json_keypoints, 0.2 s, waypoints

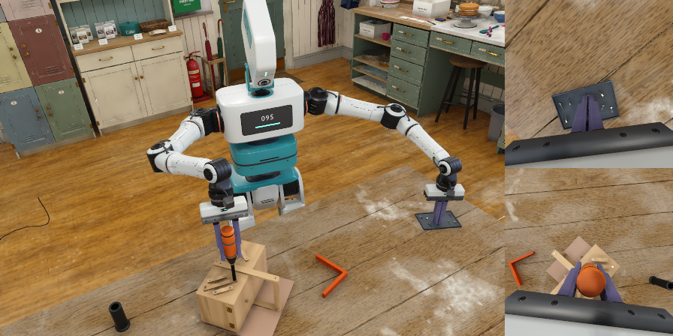R 632 -261 1029, 26 -2 -96, -5 -100 0, 37. L 467 584 775, 0 0 -100, -33 -95 0, 2. Base. Camera 1455 -338 1854, -82 16 -55, 25 97 -8
{"right": {"points": [600.0, -258.5, 1144.3, 633.1, -232.3, 1028.4, 630.0, -289.0, 1028.6]}, "left": {"points": [467.1, 583.8, 895.0, 463.8, 573.4, 775.0, 470.9, 594.1, 775.0]}, "base": [0.0, 0.0, 0.000]}

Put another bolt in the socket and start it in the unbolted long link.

{"right": {"points": [602.5, -259.3, 1144.6, 633.6, -250.8, 1028.5, 632.5, -271.2, 1028.5]}, "left": {"points": [467.8, 583.6, 894.0, 464.6, 574.2, 774.0, 471.1, 593.1, 774.0]}, "base": [-0.1, 0.0, 0.000]}
